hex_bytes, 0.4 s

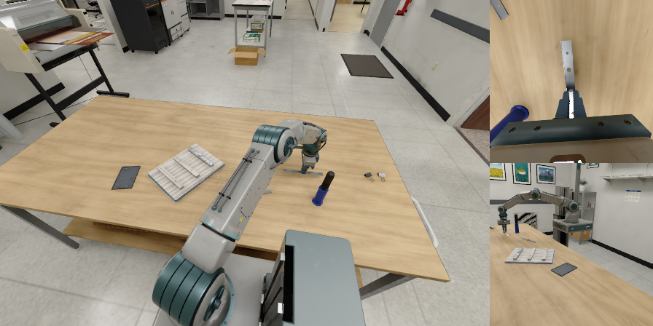R 291 736 641, -1 100 0, 11 0 99, 7. Base. Head -80 47. Camera 784, 0 73 69, 100 0 0

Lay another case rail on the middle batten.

BCC7A87747F47FF937FFF800800800800800
